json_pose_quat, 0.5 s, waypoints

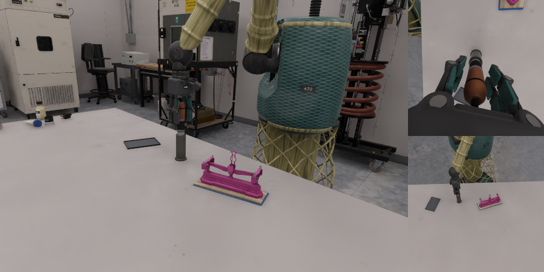R 445 -471 173, -1 0 -100, 84 -54 -1, 50. Camera 1378 -160 429, -92 -22 -32, -24 97 3
{"arm": {"position": [0.445, -0.471, 0.173], "rotation": [0.002, -0.878, -0.479, 0.005], "gripper": 0.050}}

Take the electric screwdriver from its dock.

{"arm": {"position": [0.445, -0.470, 0.163], "rotation": [0.001, -0.878, -0.479, 0.004]}}
